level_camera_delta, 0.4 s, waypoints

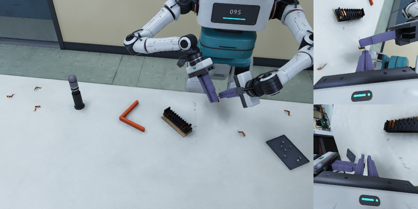R 240 833 875, 43 71 -56, -43 71 56, 12. L 280 825 894, -43 71 56, -32 -70 63, 1. Base. Camera 961, 0 70 71, 100 0 0

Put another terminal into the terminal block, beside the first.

R504506495500500500500 L500500500500500500499
